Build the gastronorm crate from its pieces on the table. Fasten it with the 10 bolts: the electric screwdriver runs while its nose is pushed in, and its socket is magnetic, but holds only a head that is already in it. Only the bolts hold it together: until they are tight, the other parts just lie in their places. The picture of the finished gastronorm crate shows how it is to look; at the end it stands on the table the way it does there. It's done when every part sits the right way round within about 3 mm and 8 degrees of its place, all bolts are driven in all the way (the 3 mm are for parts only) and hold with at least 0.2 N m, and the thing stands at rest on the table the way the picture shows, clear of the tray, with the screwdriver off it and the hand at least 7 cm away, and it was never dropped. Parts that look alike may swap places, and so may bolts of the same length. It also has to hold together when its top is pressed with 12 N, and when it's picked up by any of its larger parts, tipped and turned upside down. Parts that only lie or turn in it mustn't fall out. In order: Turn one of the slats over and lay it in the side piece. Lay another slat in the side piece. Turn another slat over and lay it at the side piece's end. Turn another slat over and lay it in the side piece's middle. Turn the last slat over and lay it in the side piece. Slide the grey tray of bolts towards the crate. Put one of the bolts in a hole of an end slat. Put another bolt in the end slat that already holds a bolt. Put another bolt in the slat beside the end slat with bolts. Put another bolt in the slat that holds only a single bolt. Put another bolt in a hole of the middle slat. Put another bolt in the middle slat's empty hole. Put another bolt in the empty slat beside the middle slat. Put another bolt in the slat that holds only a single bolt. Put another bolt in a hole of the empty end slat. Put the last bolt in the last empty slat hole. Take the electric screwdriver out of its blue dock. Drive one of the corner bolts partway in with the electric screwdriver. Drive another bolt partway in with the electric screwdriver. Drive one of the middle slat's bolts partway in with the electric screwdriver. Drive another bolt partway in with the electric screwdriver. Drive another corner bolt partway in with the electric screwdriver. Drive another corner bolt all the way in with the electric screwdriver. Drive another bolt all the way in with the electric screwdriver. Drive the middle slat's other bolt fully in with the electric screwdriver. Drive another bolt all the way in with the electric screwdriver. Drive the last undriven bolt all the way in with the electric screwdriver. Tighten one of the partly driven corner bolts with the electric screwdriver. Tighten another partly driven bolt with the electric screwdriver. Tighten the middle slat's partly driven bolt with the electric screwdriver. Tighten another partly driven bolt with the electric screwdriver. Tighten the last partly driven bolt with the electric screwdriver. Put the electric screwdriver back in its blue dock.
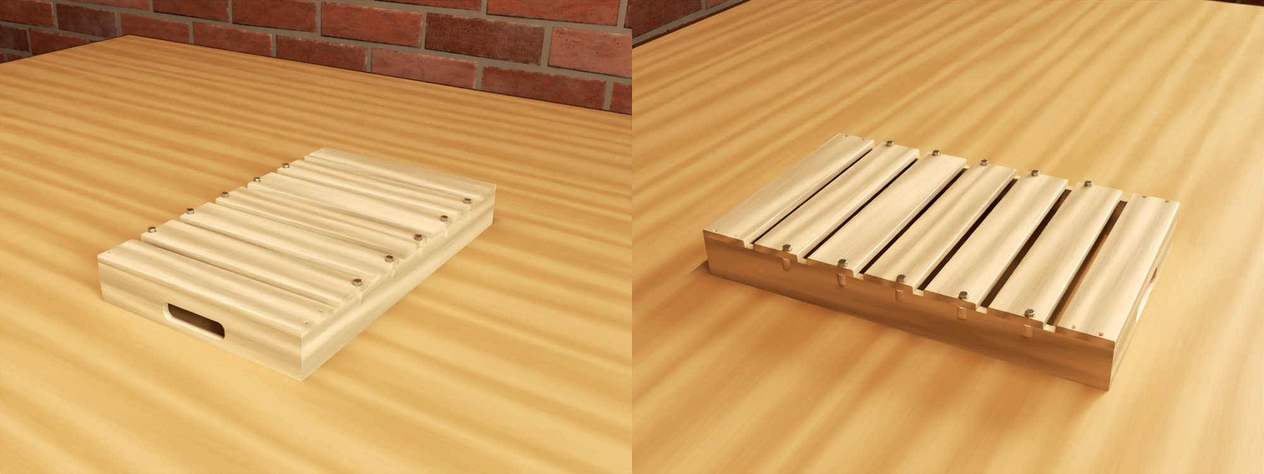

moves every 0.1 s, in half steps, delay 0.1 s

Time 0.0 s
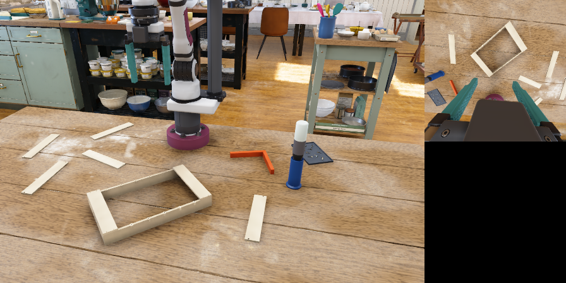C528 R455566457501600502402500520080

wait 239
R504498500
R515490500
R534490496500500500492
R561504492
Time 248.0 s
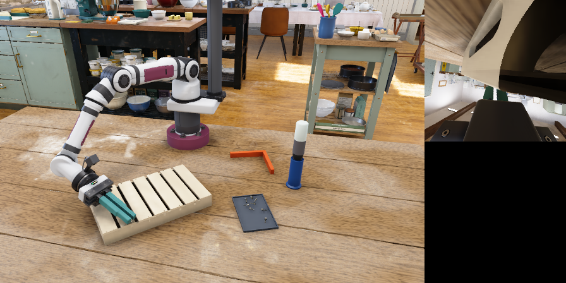C528 R448637408581533451551505586006

R498504499
hold
hold
R499502497
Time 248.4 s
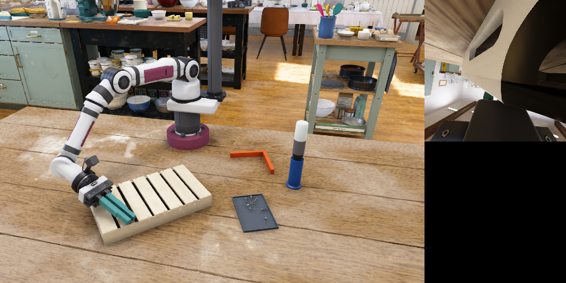C528 R448637408581532451551505586006

R501502498
hold
R502502501
R501502503
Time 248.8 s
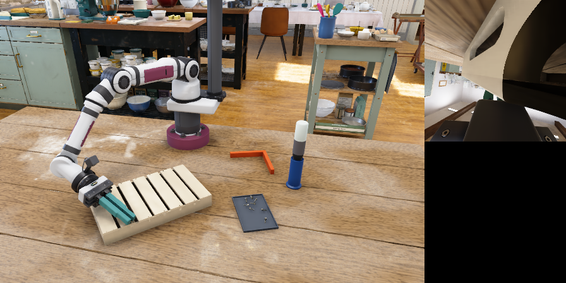C528 R448637408581533451551505586006

hold
R500502500
hold
hold
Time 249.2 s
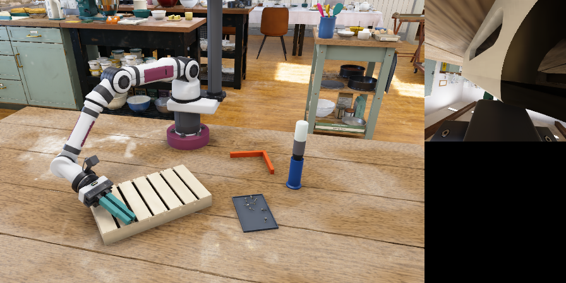C528 R448637408581533451551505586006

hold
hold
hold
hold
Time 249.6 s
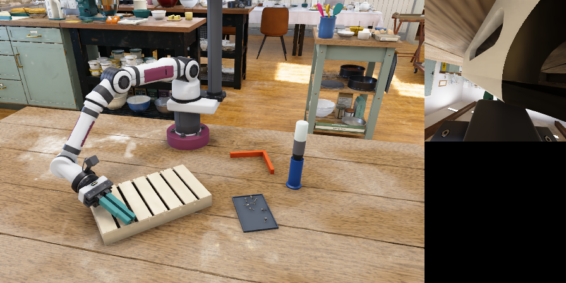C528 R448637408581533451551505586006

hold
hold
hold
hold
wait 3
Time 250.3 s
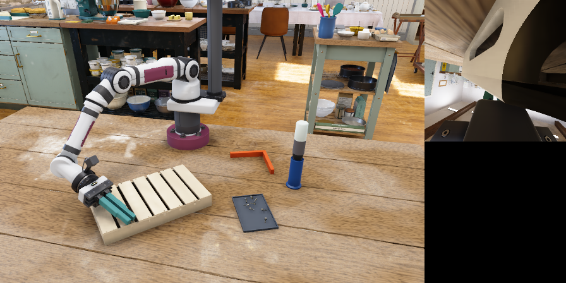C528 R448637408581533451551505586006

hold
hold
hold
hold
hold
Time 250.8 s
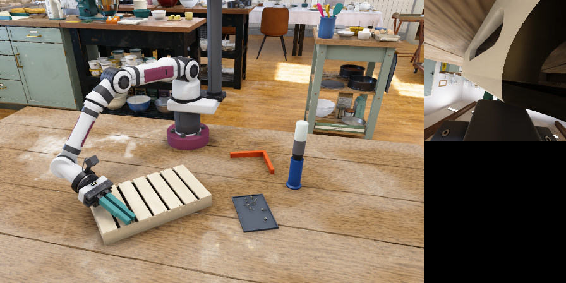C528 R448637408581533451551505586006

hold
hold
hold
hold
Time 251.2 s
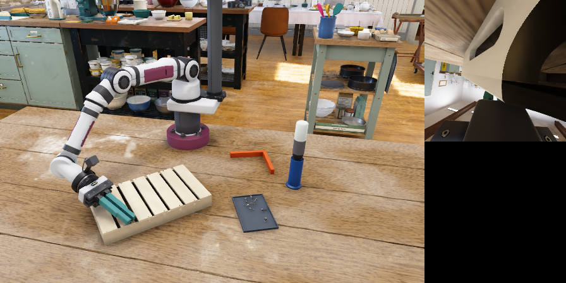C528 R448637408581533451551505586006

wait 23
R500502500500500500514
R500502500500500500506
hold
hold
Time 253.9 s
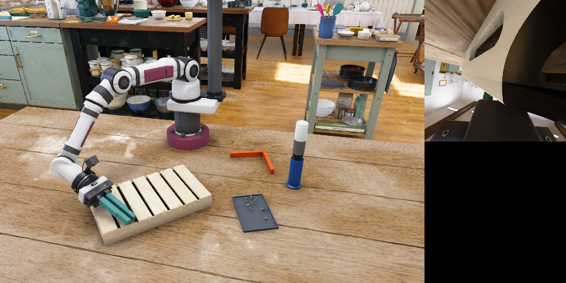C528 R448638408581532451551505586012

R502494501499498502500
R504482501498498506500
R509472504493492512500
R521472506483478526500
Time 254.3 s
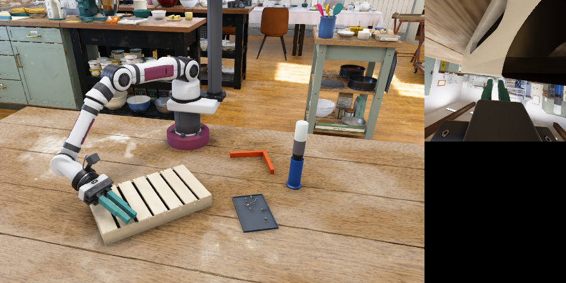C528 R448636408580534451550507587012

R535476509475466537500
R546482514470458544500
R554486517470454544500
R558488516471450542500
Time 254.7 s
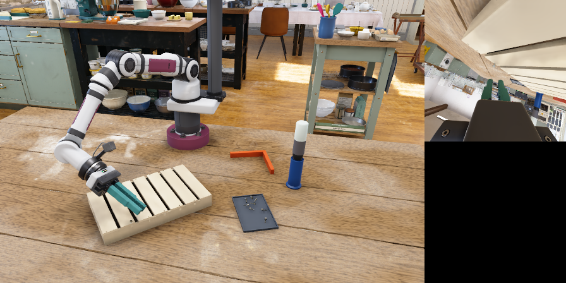C528 R456632412579548463522534592012

R562492516471448540500
R564494517471448536500
R564496519472446534500
R564498519472444532500
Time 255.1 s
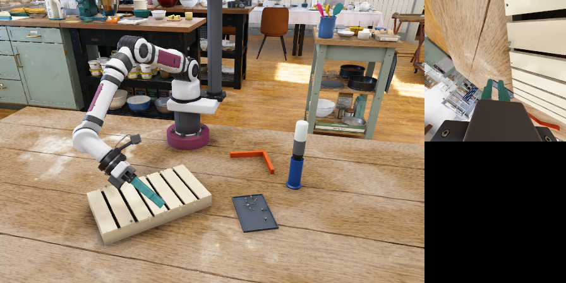C528 R469632416574564479478553582012

R565502519471442529500
R564502519472442528500
R562502518472442528500
R562504518473440526500
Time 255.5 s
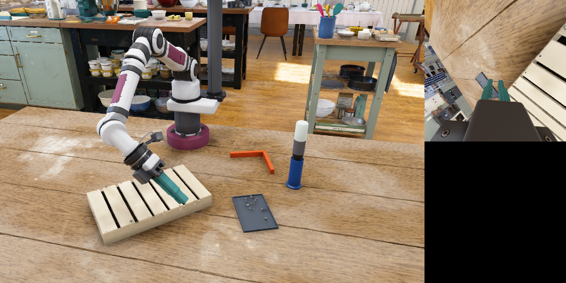C528 R481633421564576493437558553012

R564504519472440521500
R564504517473440519500
R564506517473440519500
R563508514473438519500
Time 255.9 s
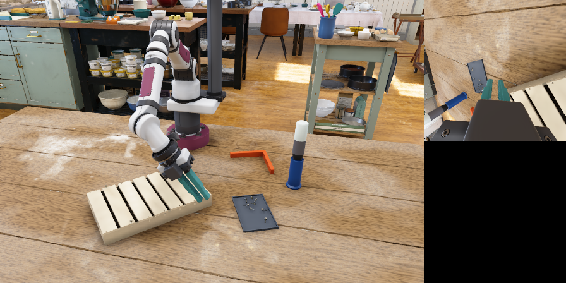C528 R492635425552585501415552509012

R559508513474438518500
R559508515474436518500
R560510517474436516500
R561512515477436515500
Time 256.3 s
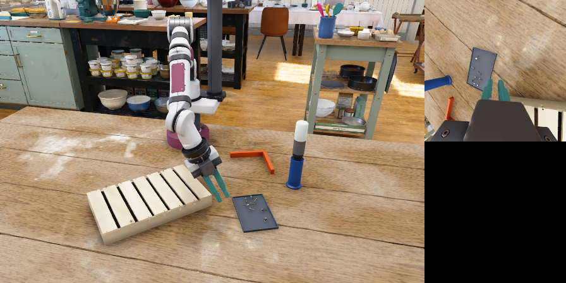C528 R503638427538592505416537460012

R559514515477438515500
R554514515475436514500
R554514515478436513500
R552518514479436511500
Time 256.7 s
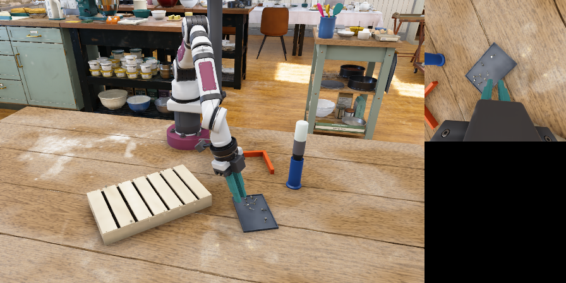C528 R514641429526597504441519421012

R550522515479436511500
R544528513480436513500
R539530511482442512500
R529536507488456508500
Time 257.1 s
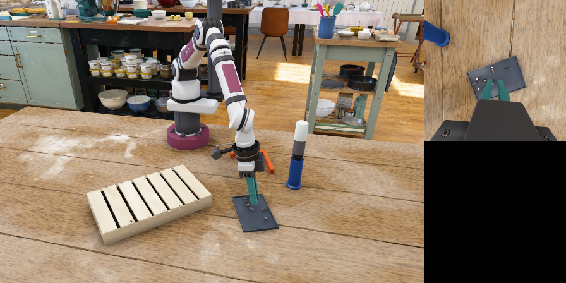C528 R524646430516599499482502402012

R519536505494472504500
R508530501499486502500
R503522499501496503500
R501514498
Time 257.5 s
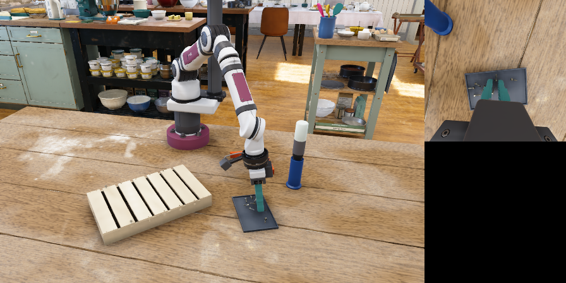C528 R527652430513599499500498400012

R503508499
hold
R500502500
hold
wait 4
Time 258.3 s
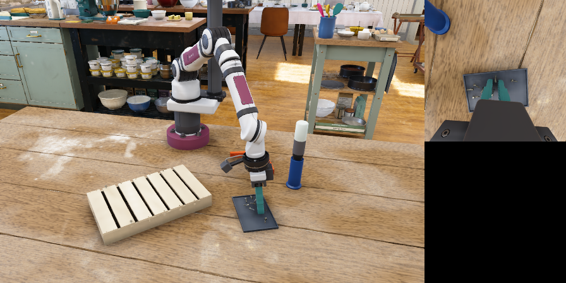C528 R527653430512599499500499400012

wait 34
R500502500500500500497
hold
R500502500500500500505
hold
R500502500500500500492
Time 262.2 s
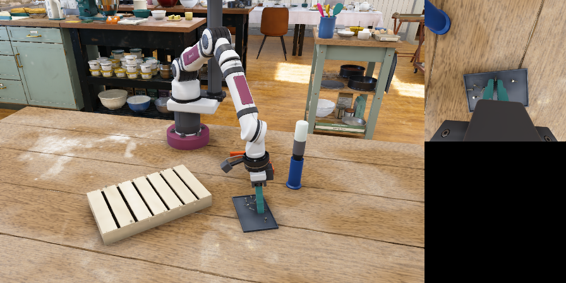C528 R527653430512599499500499400008

hold
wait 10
R498498499
R498484499
R491466501500502504500
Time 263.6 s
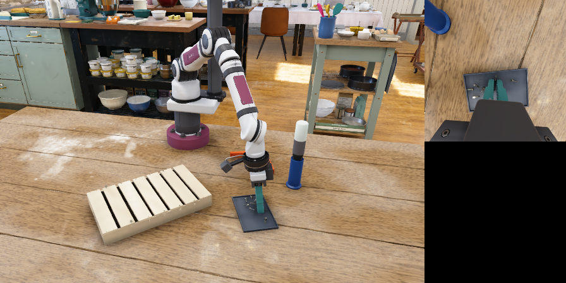C528 R527653430512599499500499400006

R465448506503504519500
R435440511506506533500
R412446515509506542500
R398458518508506544500
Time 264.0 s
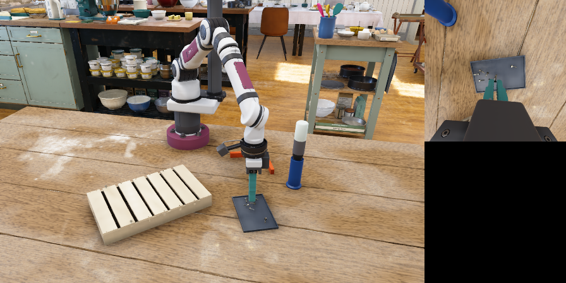C528 R518642432498600501497501400006

R391466521507506542500
R390470523507506542500
R390476523507506542500
R388480523507506542500
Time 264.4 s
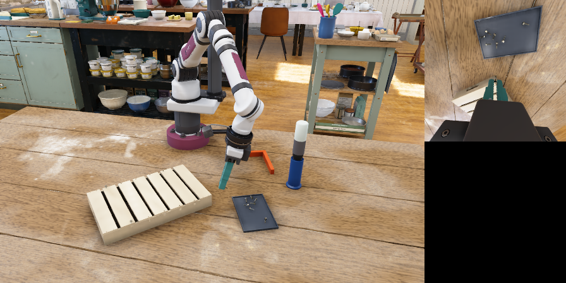C528 R496634436471595506493504400006

R388484523508506540500
R389484521506506539500
R387488520506506539500
R384490521506506539500
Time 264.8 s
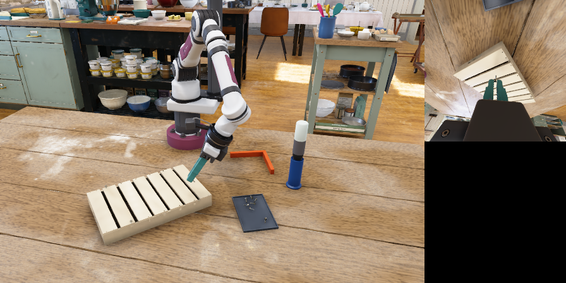C528 R473630441448584512487506401006

R384492523506506539500
R384494523506506539500
R386498522507506542500
R391500521507506542500
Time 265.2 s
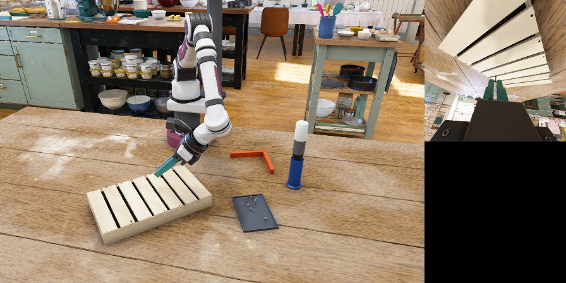C528 R449628446429568518481507402006

R393506520507506543500
R396510519507504543500
R414518516506504539500
R440524511505504532500
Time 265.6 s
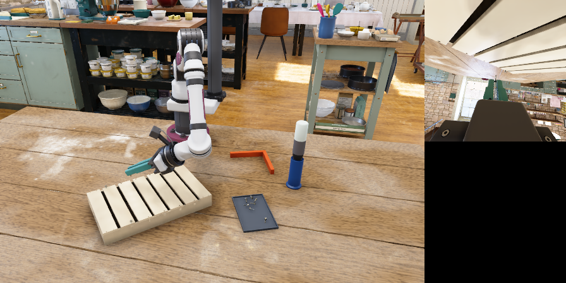C528 R428628450413543525475506403006

R469526507
R488526504
R497520501
R498514499
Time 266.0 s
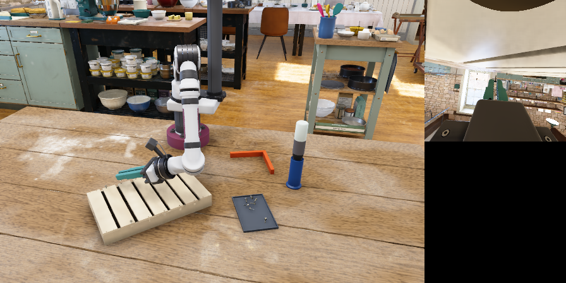C528 R422633451410533527473505404006

hold
hold
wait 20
R501502503
R503506503
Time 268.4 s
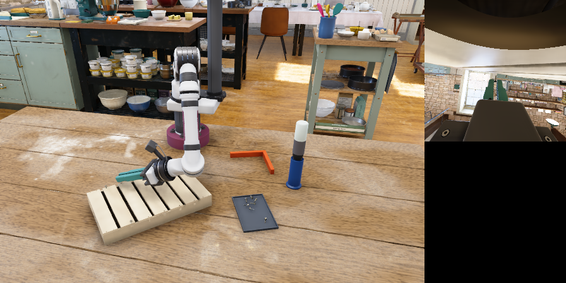C528 R422634451410534527473505404006

R503508503
R502508501
hold
R501504498500500500500
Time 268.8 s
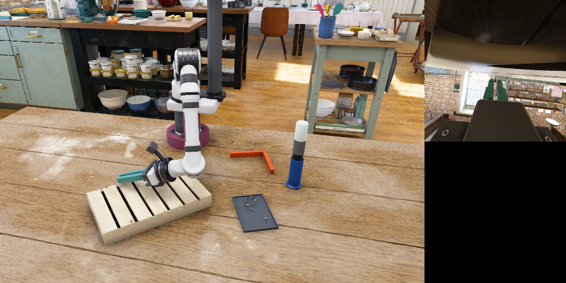C528 R423636452410533527473505404006

hold
hold
hold
hold
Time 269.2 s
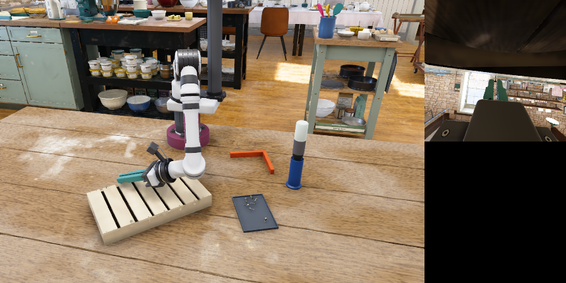C528 R423636452409533527473505404006

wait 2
R500502500
hold
R500500500
R497500501
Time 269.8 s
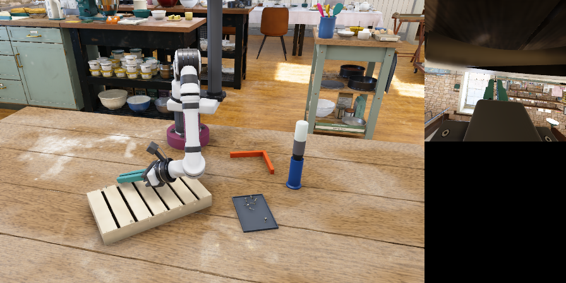C528 R423636452410533527473505404006

hold
hold
R501500498
R503500499
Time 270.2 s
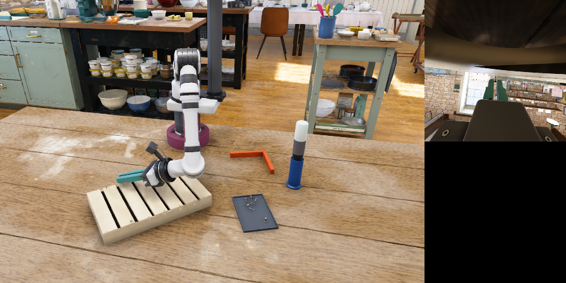C528 R422636452410533527473505404006

hold
R502500501
R501500503
hold
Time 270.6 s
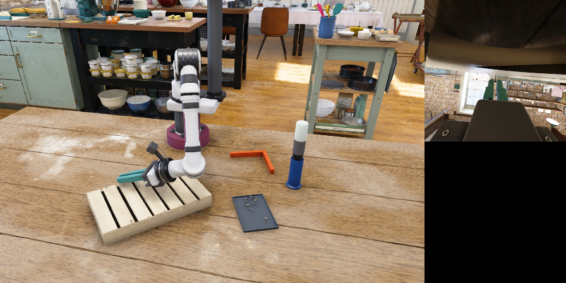C528 R423636452410533527473505404006

R499502502
R498502499
hold
hold
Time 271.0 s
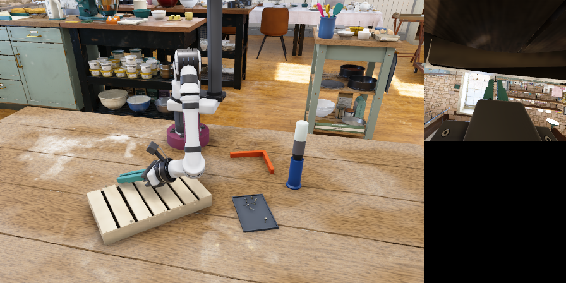C528 R423636452410533527473505404006

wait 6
R498504499
R498508499
R498508499
R499506502
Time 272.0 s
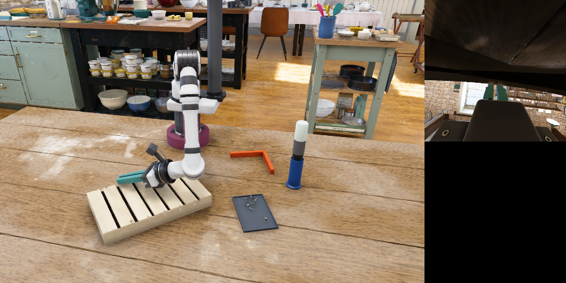C528 R422637452410533527473505404006

hold
R498502499
R499500497
R501500498
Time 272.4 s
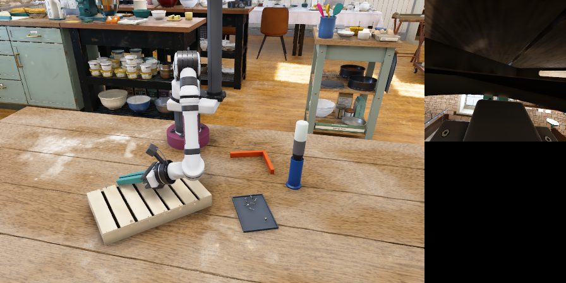C528 R422637452410533527473505404006

R502500501
R504500501
R501500503
R499502502
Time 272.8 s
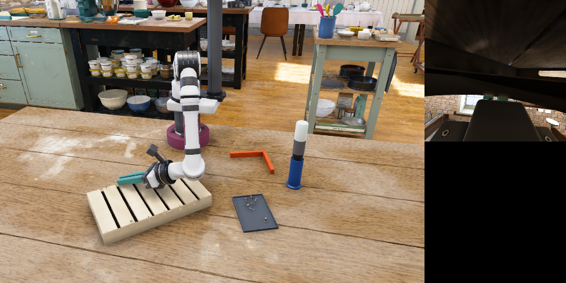C528 R423637452410533527473504404006

hold
R498502499
hold
hold
hold
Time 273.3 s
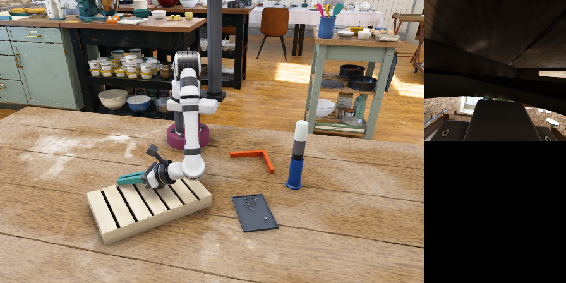C528 R422638452410533527473504404006

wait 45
R500500500500500500514
R500500500500500500506
hold
hold
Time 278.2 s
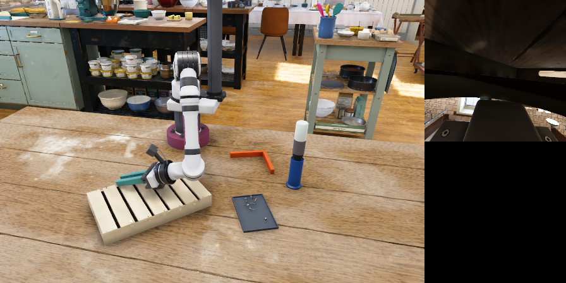C528 R422638452410533527473504404020

hold
hold
R500496500
R504482500498502499500
